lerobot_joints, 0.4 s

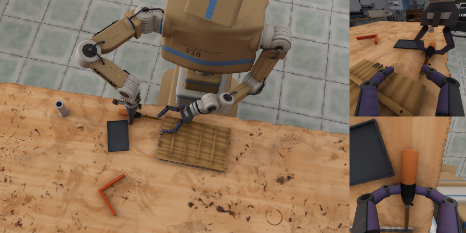R joints 107 43 -118 120 -70 0 -14, 338 -293 8, 0 0 -100, -100 4 0, 23, tips 0 -20 129, 0 20 129. L joints 13 -5 -40 101 -30 -39 104, 368 -154 44, 41 -84 -36, -90 -44 0, 60, tips 0 39 146, 0 -38 147. Torso joints 391. Base. Camera 995 -35 1742, -37 -4 -93, -16 99 2
{"right_j1.pos": 107.3, "right_j2.pos": 43.2, "right_j3.pos": -117.9, "right_j4.pos": 120.0, "right_j5.pos": -69.6, "right_j6.pos": -0.4, "right_j7.pos": -13.6, "right_grip.pos": 19, "right_thumb_x.pos": 0.0, "right_thumb_y.pos": -19.7, "right_thumb_z.pos": 129.4, "right_index_x.pos": 0.0, "right_index_y.pos": 20.4, "right_index_z.pos": 129.4, "left_j1.pos": 13.0, "left_j2.pos": -4.9, "left_j3.pos": -40.3, "left_j4.pos": 101.1, "left_j5.pos": -30.0, "left_j6.pos": -39.2, "left_j7.pos": 103.7, "left_grip.pos": 48, "left_thumb_x.pos": 0.0, "left_thumb_y.pos": 38.6, "left_thumb_z.pos": 145.7, "left_index_x.pos": 0.0, "left_index_y.pos": -38.3, "left_index_z.pos": 146.6, "t1.pos": 391.2, "forward.pos": 0.0, "left.pos": 0.0, "turn_left.pos": 0.0}

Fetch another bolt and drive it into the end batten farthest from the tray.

{"right_j1.pos": 109.0, "right_j2.pos": 43.6, "right_j3.pos": -117.1, "right_j4.pos": 120.8, "right_j5.pos": -70.8, "right_j6.pos": 1.2, "right_j7.pos": -13.1, "right_grip.pos": 7, "right_thumb_x.pos": 0.0, "right_thumb_y.pos": -6.3, "right_thumb_z.pos": 122.1, "right_index_x.pos": 0.0, "right_index_y.pos": 0.4, "right_index_z.pos": 119.1, "left_j1.pos": 13.0, "left_j2.pos": -4.9, "left_j3.pos": -40.3, "left_j4.pos": 101.1, "left_j5.pos": -30.0, "left_j6.pos": -39.2, "left_j7.pos": 103.7, "left_grip.pos": 48, "left_thumb_x.pos": 0.0, "left_thumb_y.pos": 38.7, "left_thumb_z.pos": 145.7, "left_index_x.pos": 0.0, "left_index_y.pos": -38.0, "left_index_z.pos": 146.6, "t1.pos": 391.3, "forward.pos": 0.1, "left.pos": 0.1, "turn_left.pos": 0.0}
